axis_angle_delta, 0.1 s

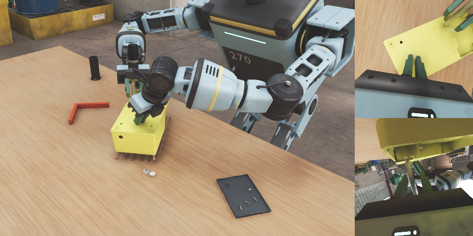R 544 -152 155, 57 77 -27, -81 59 -2, 32. L 612 -45 126, 0 -51 -86, -100 0 0, 8. Base. Camera 1160 668 656, -61 -61 -51, -71 70 0

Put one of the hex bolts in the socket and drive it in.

right position: 0.2 -0.1 -0.1; rotation: 0.08 0.08 -0.99 4.5
left position: 0.0 0.0 -1.3; rotation: 0.83 0.55 0.08 1.0; gripper: 0.9
base: 0.0 0.0 0.0
